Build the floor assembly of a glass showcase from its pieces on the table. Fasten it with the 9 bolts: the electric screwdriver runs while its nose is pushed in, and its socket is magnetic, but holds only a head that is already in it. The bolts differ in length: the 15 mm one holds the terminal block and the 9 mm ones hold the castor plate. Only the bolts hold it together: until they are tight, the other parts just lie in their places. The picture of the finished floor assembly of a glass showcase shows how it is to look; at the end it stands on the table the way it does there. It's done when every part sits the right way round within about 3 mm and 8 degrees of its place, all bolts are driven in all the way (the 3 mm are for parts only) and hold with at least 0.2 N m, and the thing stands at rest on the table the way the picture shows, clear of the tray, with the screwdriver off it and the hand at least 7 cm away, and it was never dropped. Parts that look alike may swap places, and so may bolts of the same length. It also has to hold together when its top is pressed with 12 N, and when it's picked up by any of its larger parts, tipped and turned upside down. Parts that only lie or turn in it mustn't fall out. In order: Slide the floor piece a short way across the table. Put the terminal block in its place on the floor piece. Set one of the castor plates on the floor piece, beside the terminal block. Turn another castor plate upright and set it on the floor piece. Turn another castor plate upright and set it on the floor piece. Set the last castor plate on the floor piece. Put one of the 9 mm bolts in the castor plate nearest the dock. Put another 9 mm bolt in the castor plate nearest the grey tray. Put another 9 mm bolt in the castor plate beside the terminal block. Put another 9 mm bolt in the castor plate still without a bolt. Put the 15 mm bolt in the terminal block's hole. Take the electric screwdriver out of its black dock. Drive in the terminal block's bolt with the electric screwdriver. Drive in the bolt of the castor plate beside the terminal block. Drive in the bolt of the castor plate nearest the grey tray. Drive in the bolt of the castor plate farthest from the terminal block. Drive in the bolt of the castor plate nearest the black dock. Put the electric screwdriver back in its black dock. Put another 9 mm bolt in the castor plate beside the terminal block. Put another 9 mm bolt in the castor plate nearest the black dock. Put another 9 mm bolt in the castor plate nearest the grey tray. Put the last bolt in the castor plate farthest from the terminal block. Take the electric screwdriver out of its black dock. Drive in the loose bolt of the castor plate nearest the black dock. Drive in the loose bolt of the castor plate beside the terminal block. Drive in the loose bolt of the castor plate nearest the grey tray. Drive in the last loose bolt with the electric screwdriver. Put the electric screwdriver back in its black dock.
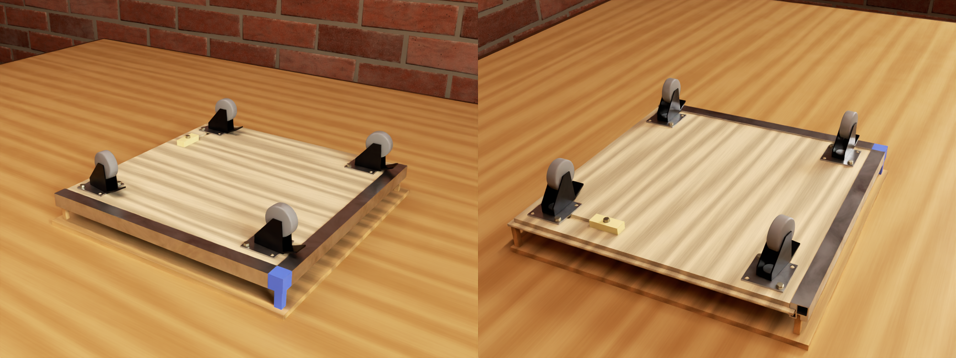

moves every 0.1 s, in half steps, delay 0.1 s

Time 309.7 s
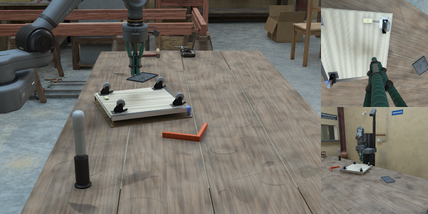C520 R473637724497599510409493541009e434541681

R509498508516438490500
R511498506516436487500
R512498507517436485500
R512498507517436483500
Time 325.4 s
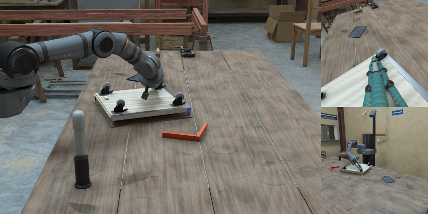C520 R491653738504550587588457520013e448589640

R504454498486500501500
R504444501475500503500
R503444503465500502500
R502448504462498502500
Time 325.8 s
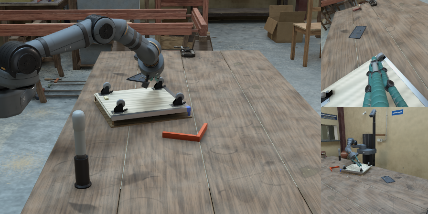C520 R492644737504558581589461524013e448575642

R499456504463498501500
R500464503466500501500
R500474503474502500500
hold
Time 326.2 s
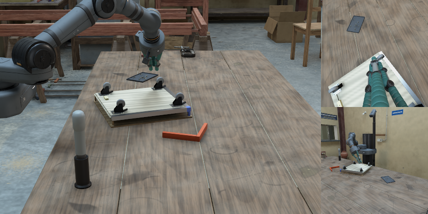C520 R491634738502577563589470535013e449558653

hold
hold
hold
hold
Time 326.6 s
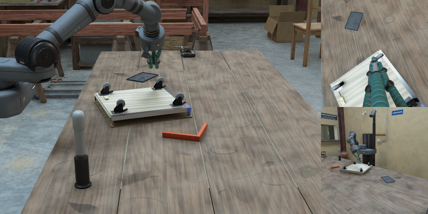C520 R492632738502581559589471536013e448556656

hold
hold
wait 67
B500503500
B500511500
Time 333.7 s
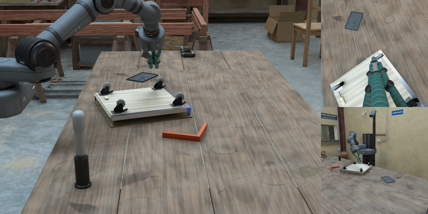C520 R491632738502581559589471536013e448556656

B500522500
B501532500
B501541500
B500549500
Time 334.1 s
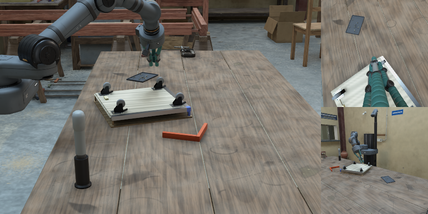C520 R491632749502581559589471536013e448556664

B500556500
B501561500
B501564500
B501565500
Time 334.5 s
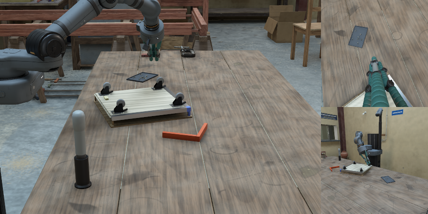C520 R491632775502581559589471536013e448556688

B501565500
B500563500
B501559500
B501554500
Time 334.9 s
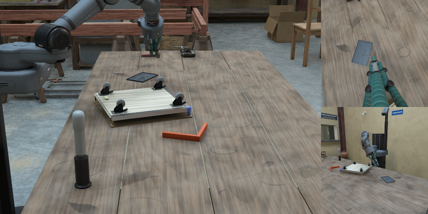C520 R490633803502581559589471536013e447556717

B500547500
B500538500
B500529500
B501519500
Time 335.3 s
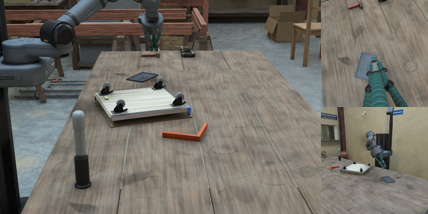C520 R490633823502581559589471536013e447556739

B501508500
hold
hold
hold
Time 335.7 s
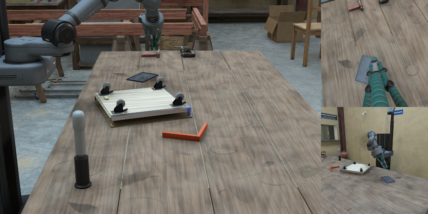C520 R490632826502581559589471536013e447556744

hold
hold
hold
hold
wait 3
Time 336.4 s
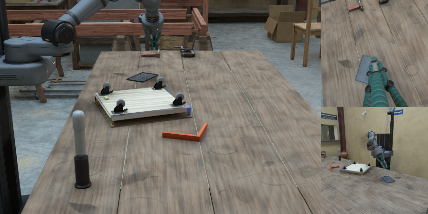C520 R490632826502581559589471536013e447556744

R497502497497500500505
R492504494494500501500
R486508489492502501500
R478512480485502503496
R470516470477504502500
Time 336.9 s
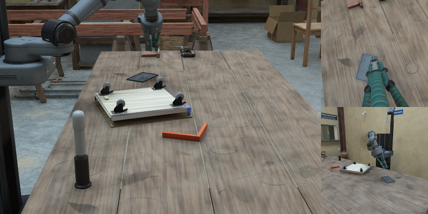C520 R488633825502583556589473536018e446555744

R462520464472506503500
R458526460466506503500
R456530459463504504500
R459536464466504503500
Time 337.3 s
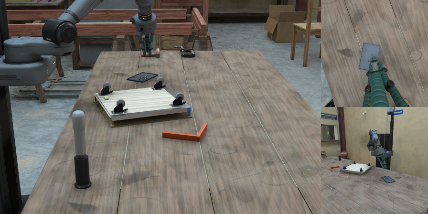C520 R482637818502591541591481537015e441550747

R467544471472506503500
R472552480479504501500
R479558488484502500500
R487560497492502501500
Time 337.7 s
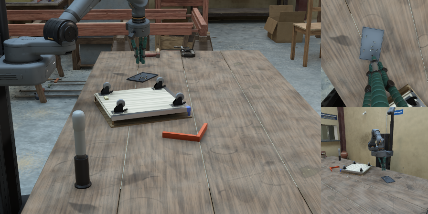C520 R473647810501598518593492537015e438551754

R497560503
R501552506497500500500
R499538504
R499526504
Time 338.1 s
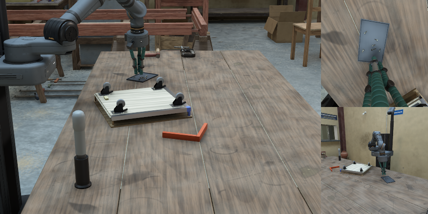C520 R471660810501599514593494536015e440557759

R502516501
hold
hold
hold
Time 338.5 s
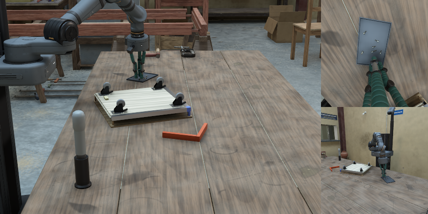C520 R472664811501599513593494537015e441560761

hold
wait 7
R499502502500498500500
R499504504500494500500
R499506507500490500500
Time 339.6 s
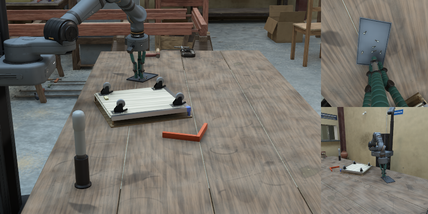C520 R471664811501599514593494537015e441560761

R499506507500490500500
R499506504500490500500
R500506503
R502508501
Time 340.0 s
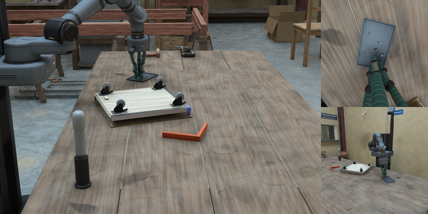C520 R471665812500599513590494544015e441561762

R502508501
R502506501
R500504500
R500506500
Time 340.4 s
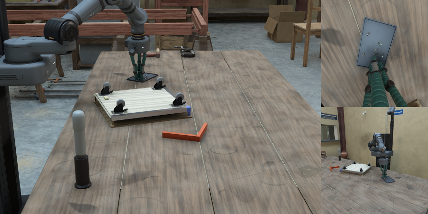C520 R471667813500599514589494545015e441563763

R500506500
R500500500
hold
hold
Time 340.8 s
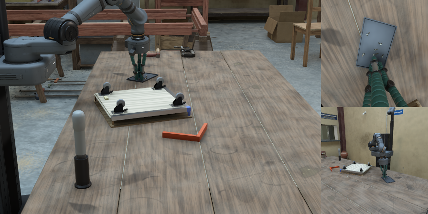C520 R471667813500599514589494545015e441563763

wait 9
R499498502
hold
R501498506
R501500508
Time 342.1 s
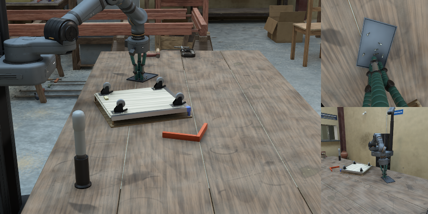C520 R471667813500599514589494545015e441563763

R501500508
R501502506
hold
R500502500
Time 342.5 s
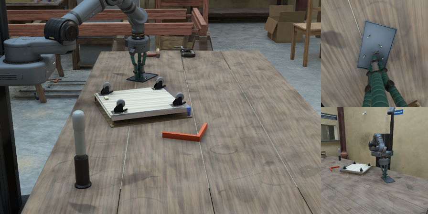C520 R471667814500599514589494545015e441563764

hold
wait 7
R500502500500500500496
hold
R500502500500500500494
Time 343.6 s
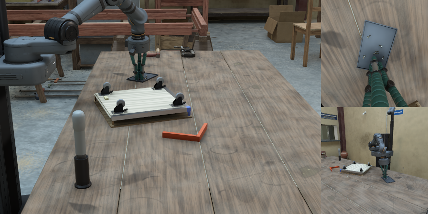C520 R471667814500599514589494545014e441563764

hold
hold
R500500500500500500497
hold
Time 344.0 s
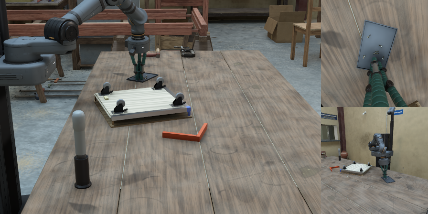C520 R471667814500599514589494545010e441563764

hold
R500498500
R500496500
R500492500
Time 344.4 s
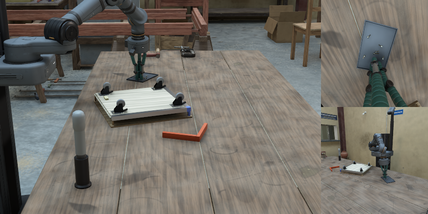C520 R471667814500599514589494545009e441563764

R500486500
R500476500
R501464498
R503452500
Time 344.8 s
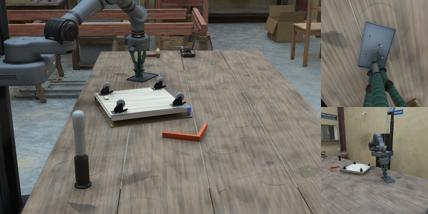C520 R471664814500599514589494545009e441561763

R500442500
R499432502
R499428502
R500432500
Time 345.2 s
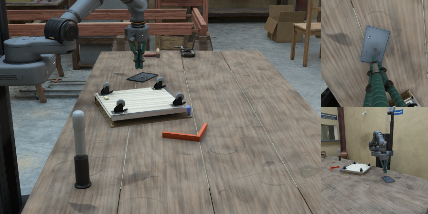C520 R472651814500599514589494545009e439555761

R501440498
R499456502
R500480500
hold
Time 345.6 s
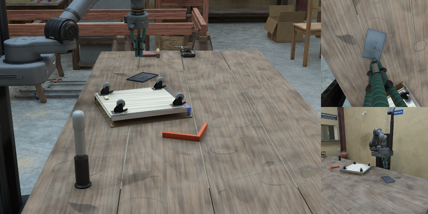C520 R472638815500599514589494545009e437549759

hold
hold
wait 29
R500498500
R500490500
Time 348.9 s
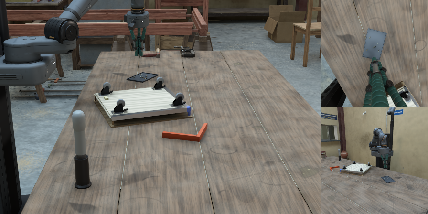C520 R472637814500599514589494545009e437549759

R500478500
R500460500
R502444501
R500428503
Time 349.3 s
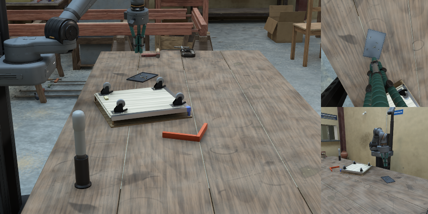C520 R472632815500599514589494545009e436547759

R500418503
R502424501
R500436500
R500454500
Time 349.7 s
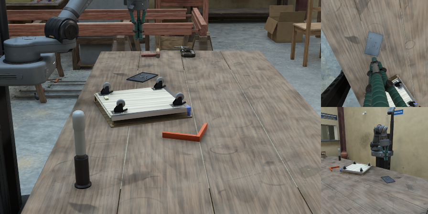C520 R472616815500599514589494545009e434543759

R500470500
R500486500
hold
hold
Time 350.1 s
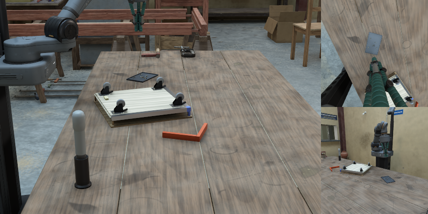C520 R472608815500599514589494545009e434543760

hold
hold
B500503500
B500511500
B500523500
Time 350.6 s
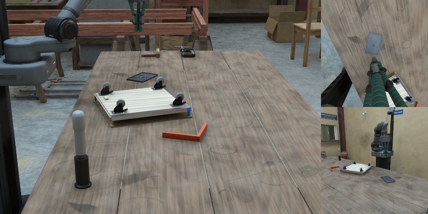C520 R472608816500599514589494545009e434543761

B500535500
B500545500
B501552500
B501558500
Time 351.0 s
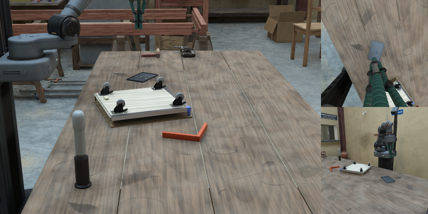C520 R471608832500599514589494545009e433543775

B500562499
B501564499
B501562500
B500559500
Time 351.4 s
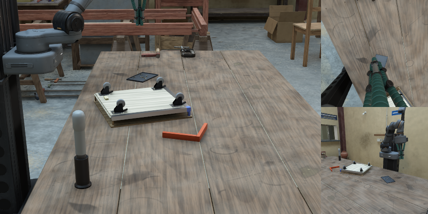C520 R471608857500599514589494545009e433543802

B500553500
B501545500
B501535500
R501498496502500501500 B500524500
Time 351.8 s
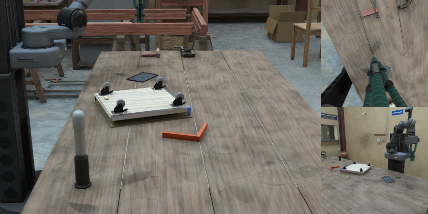C520 R471608883500599513589494545009e433543826

B500513500
hold
R503500497
hold
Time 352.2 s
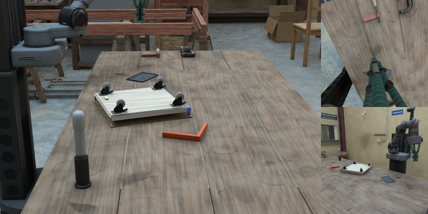C520 R470608887499599514589494545009e432543833

hold
hold
hold
hold
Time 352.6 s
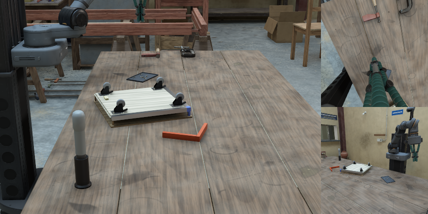C520 R471608887499599514589494545009e433543832

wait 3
R500500497500502500500
R498500493502506501500
R496500486503514503500
R495500475505526504500
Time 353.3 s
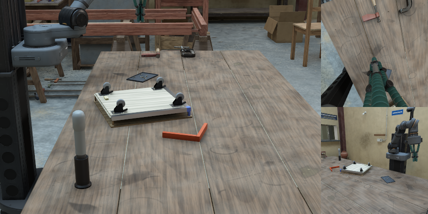C520 R470608887499599514590494543009e432542831

R494500467506536505500
R491498454508546509500
R487498446508556512500
R487498440510562513500
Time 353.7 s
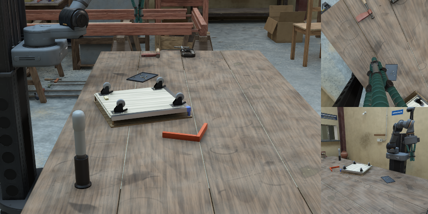C520 R469608879500598519598497517009e430536821

R487498440510562513500
R487498440510562516500
R487498440510564519500
R487496440510564519500
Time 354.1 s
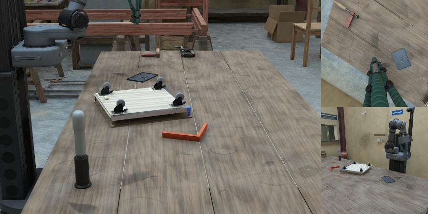C520 R466608866501596526595508470009e424529805

R488496439509562520500
R488498439511560522500
R490500440509560523500
R488500439509560523500
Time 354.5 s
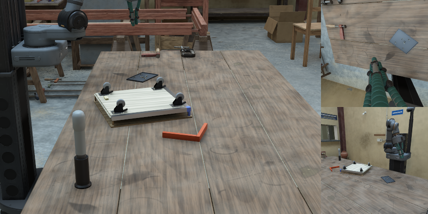C520 R464607855501594533572522435009e418524791

R485498439511560524500
R486498437510560526500
R490498440509558528500
R491500441510558529500
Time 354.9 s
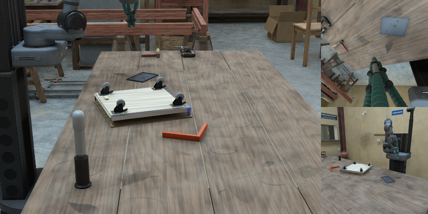C520 R461607839501591541523540411009e411522780

R490500440510558529500
R486498437510558529500
R486498437510556532500
R486498437512554533500
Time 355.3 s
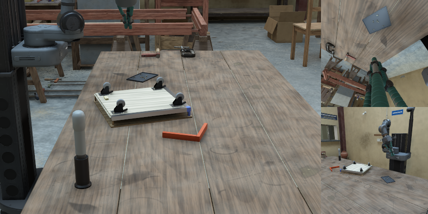C520 R459606826502588548473547416009e405521771

R488500439511554534500
R487502440511556534500
R487502440511554534500
R487502440509552536500
